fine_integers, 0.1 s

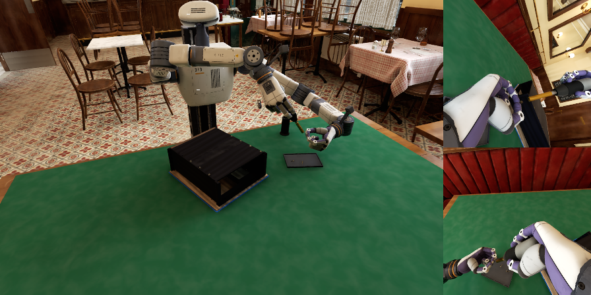R 614 179 1032, -2 61 -79, 94 -26 -22, 25, tips 15 24 124, 24 62 126, 7 65 125, -11 44 56, -22 41 51. L 603 267 897, -31 -94 13, -91 34 24, 0, tips 18 -39 106, 20 -51 107, 7 -45 65, -10 -43 57, -22 -42 52. Base. Camera 1362 -283 1441, -81 22 -55, 29 96 -4
61373,17912,103152,-20803,-14746,-4824,2511,1538,2351,12393,2378,6188,12553,667,6535,12539,-1064,4356,5578,-2194,4144,5083,60313,26657,89742,10157,-10950,8153,0,1798,-3881,10573,1981,-5130,10720,673,-4462,6451,-1001,-4266,5718,-2191,-4154,5211,0,0,0

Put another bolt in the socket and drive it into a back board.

61299,17886,103287,-20801,-14751,-4833,1022,1679,4828,11688,2198,5318,12273,593,5182,11991,-1076,4365,5548,-2138,4133,5117,60203,26269,90398,10166,-10953,8146,0,1810,-4170,10439,2022,-4831,10525,671,-4467,6447,-1010,-4289,5709,-2159,-4155,5204,1,15,0
